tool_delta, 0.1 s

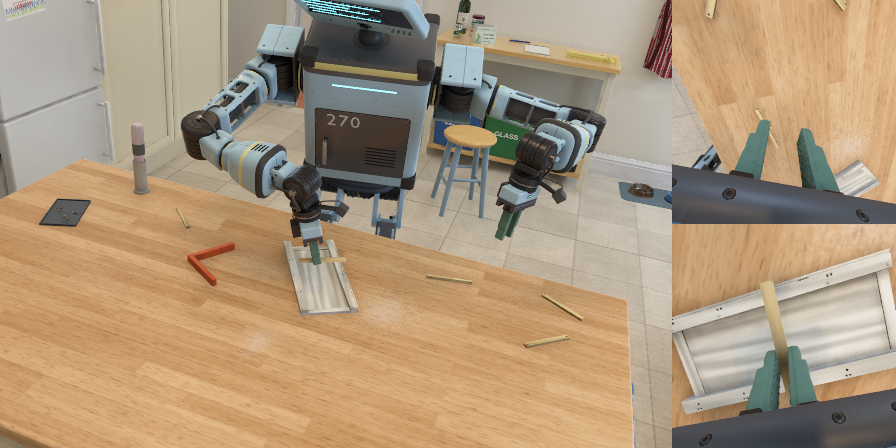R 20 836 1330, 22 97 6, 14 3 -99, 11. L 459 713 1302, -15 99 -6, -68 -14 -72, 30. Base. Camera 1665, 4 48 87, 100 -8 0

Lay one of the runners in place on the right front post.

R490497518498498494489 L500500500 B500500500
